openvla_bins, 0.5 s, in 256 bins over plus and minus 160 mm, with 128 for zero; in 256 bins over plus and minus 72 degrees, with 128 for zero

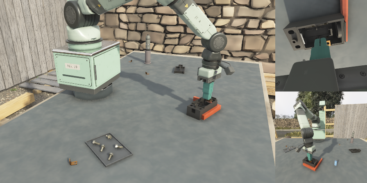R 283 17 963, 0 92 39, 72 -28 63, 0. Camera 476, -1 -92 -40

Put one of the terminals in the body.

128 134 132 128 127 128 0
